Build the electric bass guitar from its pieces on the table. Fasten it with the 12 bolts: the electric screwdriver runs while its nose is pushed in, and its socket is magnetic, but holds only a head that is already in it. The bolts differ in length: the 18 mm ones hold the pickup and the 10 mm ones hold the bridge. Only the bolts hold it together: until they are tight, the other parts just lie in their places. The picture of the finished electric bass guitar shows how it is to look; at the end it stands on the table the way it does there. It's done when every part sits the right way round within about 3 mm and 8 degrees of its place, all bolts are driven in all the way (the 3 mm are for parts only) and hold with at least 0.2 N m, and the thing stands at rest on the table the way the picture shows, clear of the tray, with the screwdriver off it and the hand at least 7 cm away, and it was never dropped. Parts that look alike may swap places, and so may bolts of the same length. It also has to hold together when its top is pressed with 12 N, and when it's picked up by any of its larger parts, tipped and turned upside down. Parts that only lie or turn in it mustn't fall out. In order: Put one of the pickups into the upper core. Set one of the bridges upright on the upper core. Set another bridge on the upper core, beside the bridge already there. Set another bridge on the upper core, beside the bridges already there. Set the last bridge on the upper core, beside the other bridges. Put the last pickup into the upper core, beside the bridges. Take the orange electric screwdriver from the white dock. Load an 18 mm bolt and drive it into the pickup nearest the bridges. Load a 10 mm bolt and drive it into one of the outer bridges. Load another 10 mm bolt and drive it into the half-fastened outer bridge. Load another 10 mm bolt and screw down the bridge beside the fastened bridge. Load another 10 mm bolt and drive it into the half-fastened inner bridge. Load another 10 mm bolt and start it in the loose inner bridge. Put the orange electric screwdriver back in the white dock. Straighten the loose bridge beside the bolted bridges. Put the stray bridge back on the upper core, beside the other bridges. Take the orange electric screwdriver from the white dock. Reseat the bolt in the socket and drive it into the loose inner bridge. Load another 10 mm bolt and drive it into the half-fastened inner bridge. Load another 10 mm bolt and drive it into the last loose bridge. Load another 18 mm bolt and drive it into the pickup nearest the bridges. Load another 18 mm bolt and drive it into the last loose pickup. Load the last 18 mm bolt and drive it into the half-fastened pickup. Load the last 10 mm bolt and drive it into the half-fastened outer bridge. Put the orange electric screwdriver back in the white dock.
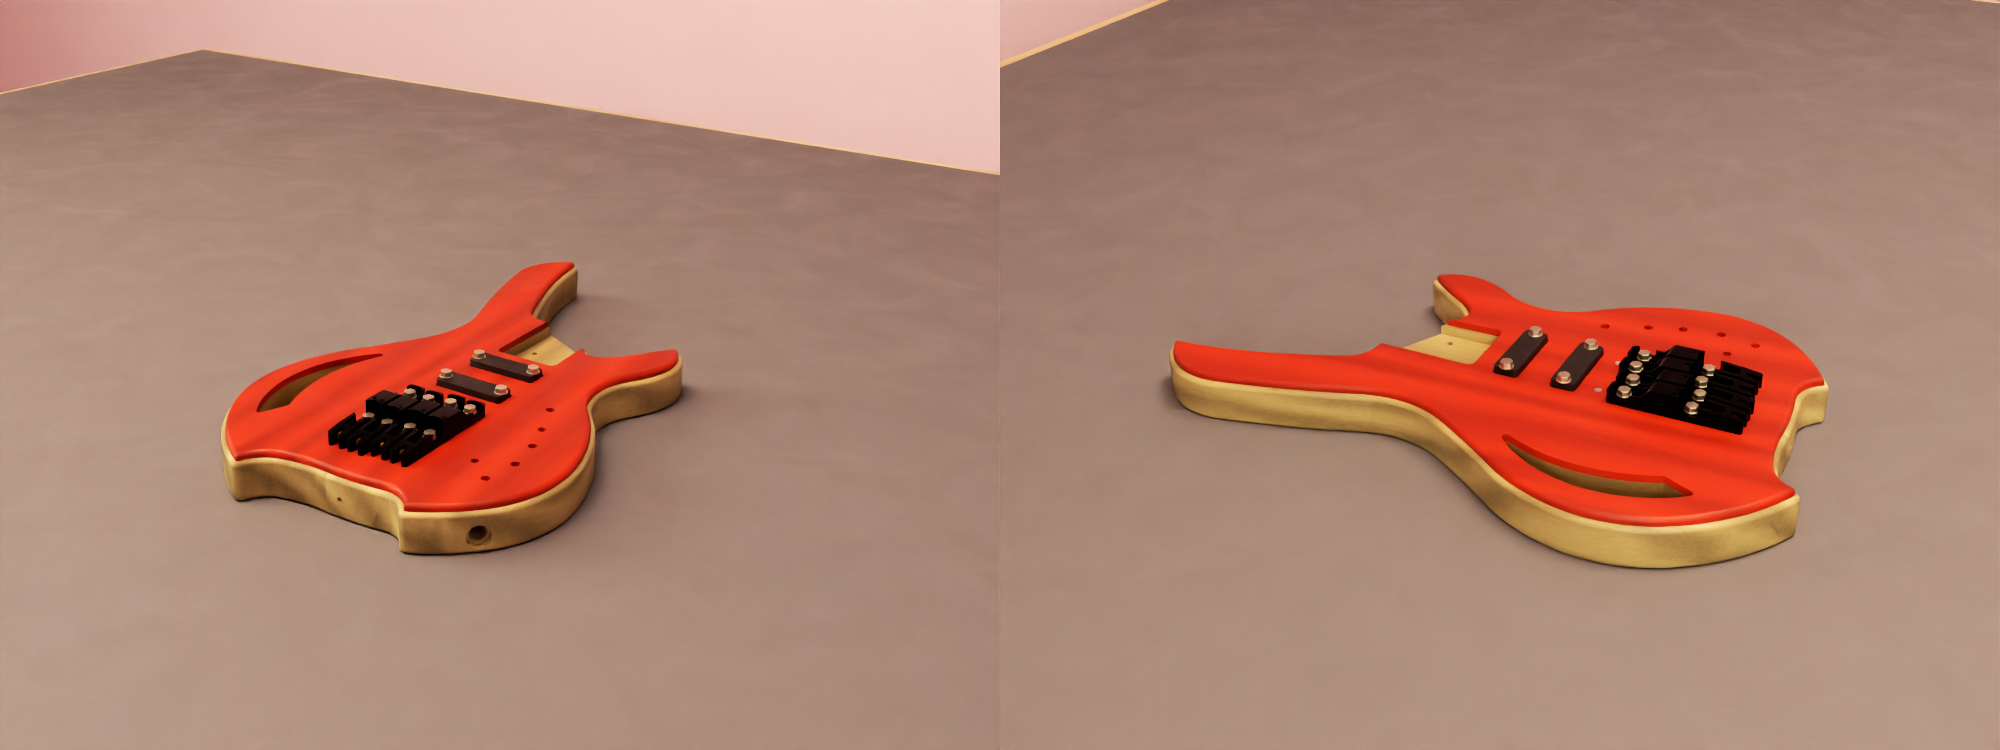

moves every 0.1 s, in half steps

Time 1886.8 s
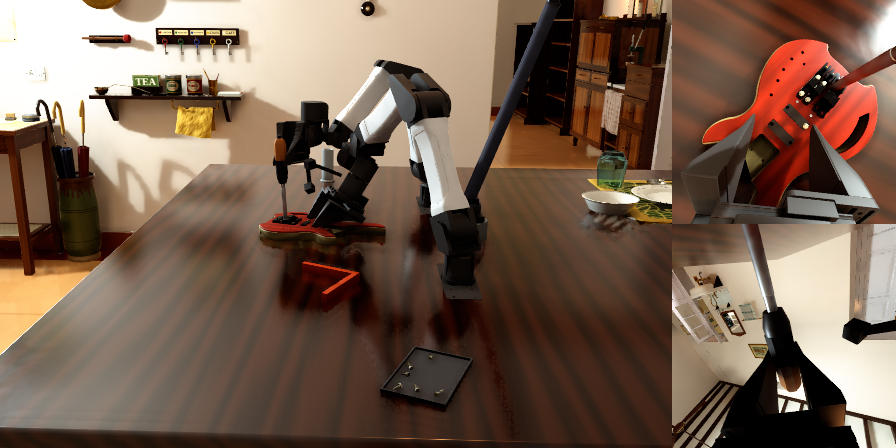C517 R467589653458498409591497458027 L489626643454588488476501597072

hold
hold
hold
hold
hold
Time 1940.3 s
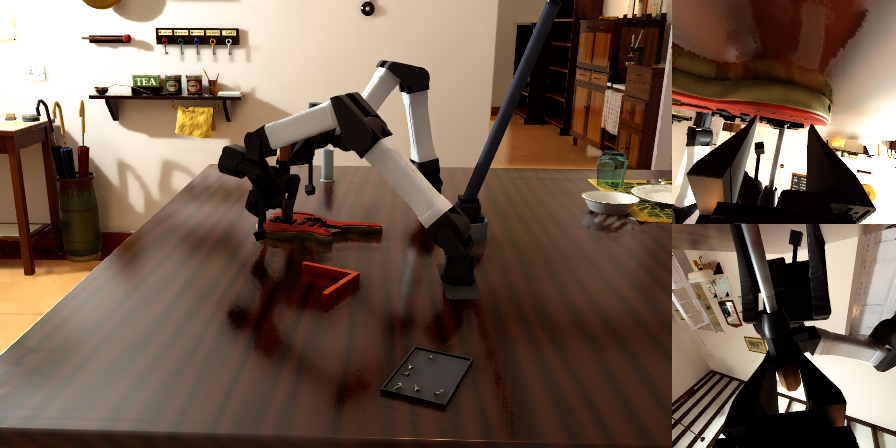C517 R470588652457495410589509456027 L469625645524563574404504529066

hold
hold
hold
hold
hold
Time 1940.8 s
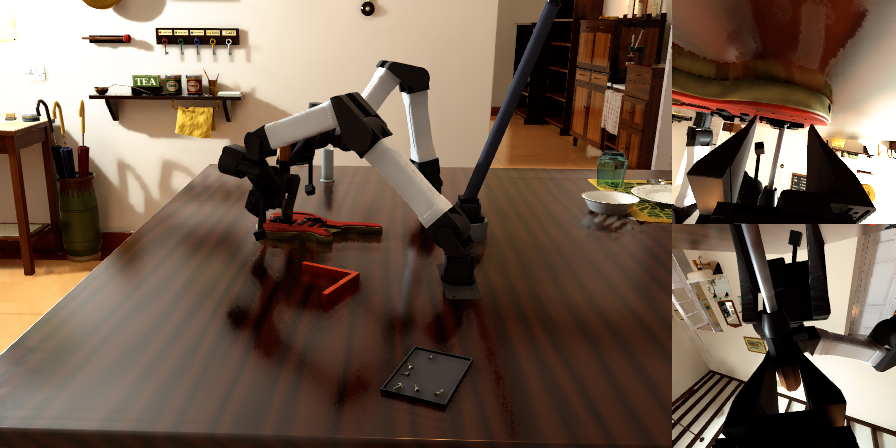C517 R470588652457495410590510457027 L469625645524563574404504529066

hold
hold
hold
hold
hold
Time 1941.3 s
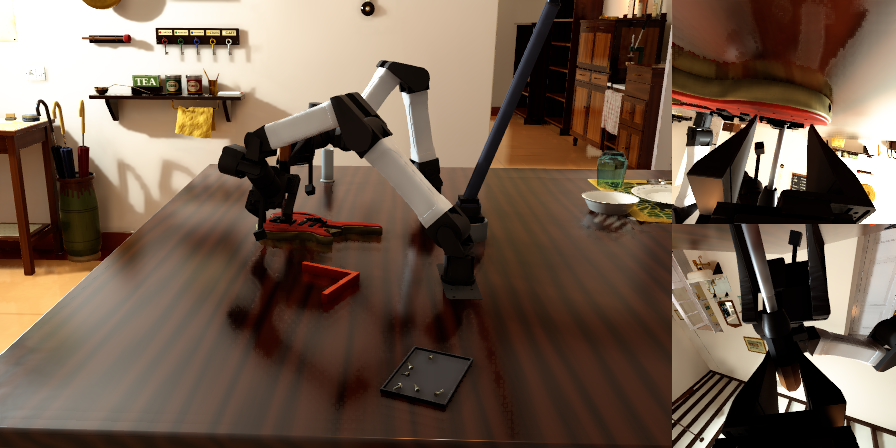C517 R470588652457495410590510457027 L469625645524563574404504528066

hold
hold
hold
hold
hold
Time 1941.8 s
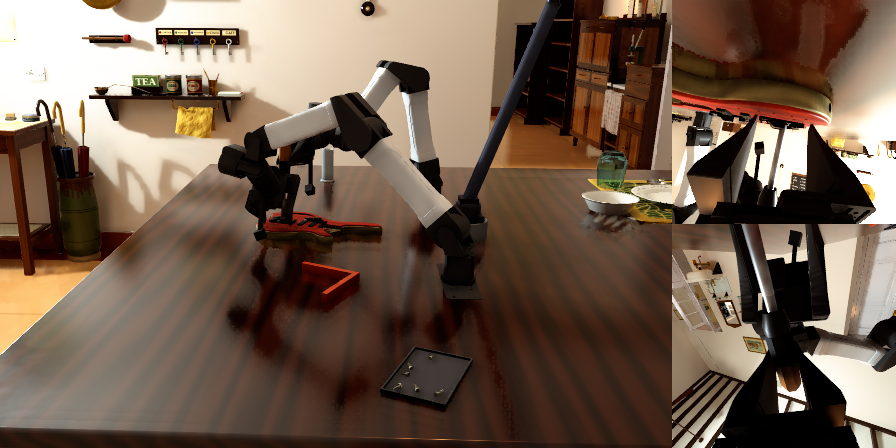C517 R470588652457495410590510457027 L469625645524563574404504528066

hold
hold
hold
hold
hold
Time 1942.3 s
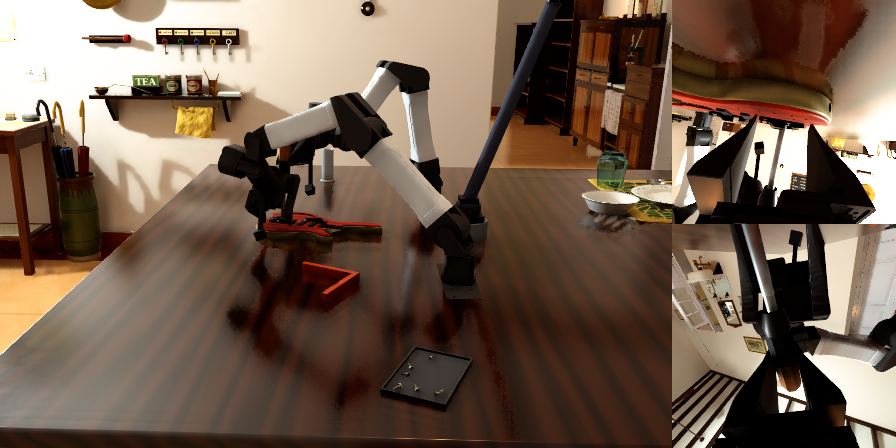C517 R470588652457495410590510457027 L469625645524563574404504528066

hold
hold
hold
hold
hold
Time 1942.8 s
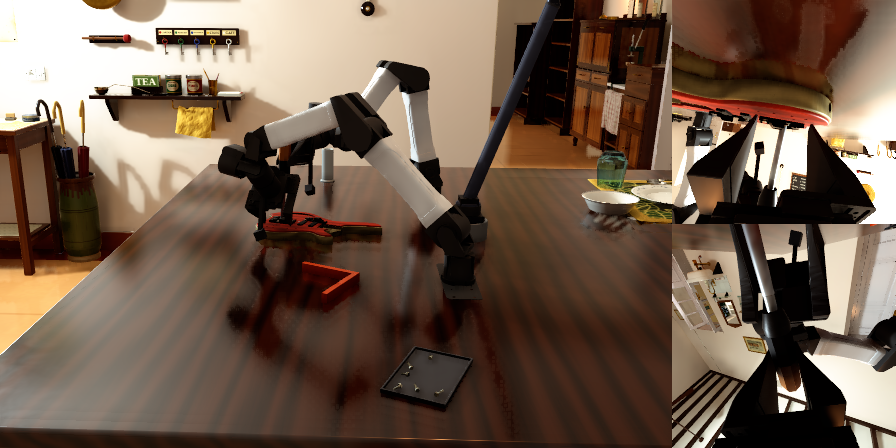C517 R470588652457495410590510457027 L469625645524563574404504528066

hold
hold
hold
hold
hold
